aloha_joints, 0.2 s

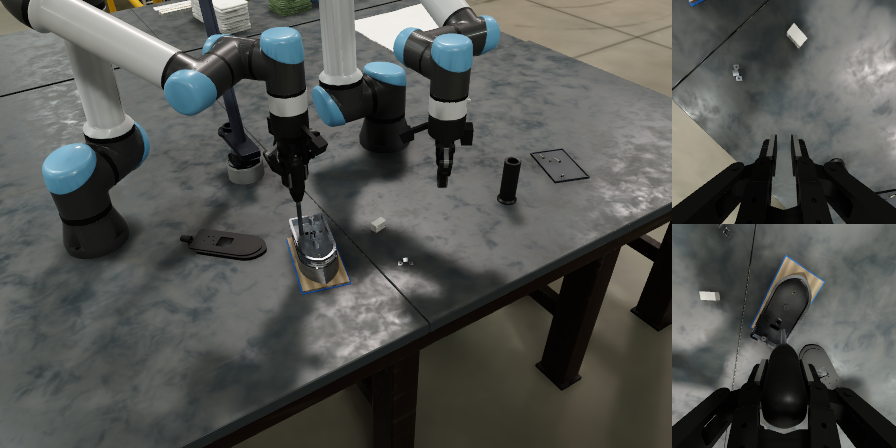R joints 38 4 106 110 90 23, 371 -10 211, 0 -1 -100, 25 -97 1, 35. L joints 1 -1 118 117 90 56, 501 280 172, 0 0 -100, -82 58 0, 16. Camera 1306 -400 865, -70 36 -62, 49 87 -5
[0.014, -0.018, 2.055, 2.036, 1.571, 0.971, 0.19, 0.661, 0.071, 1.851, 1.917, 1.575, 0.403, 0.42]

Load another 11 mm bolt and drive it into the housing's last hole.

[0.014, -0.018, 2.055, 2.036, 1.571, 0.971, 0.19, 0.662, 0.074, 1.861, 1.928, 1.576, 0.405, 0.00]
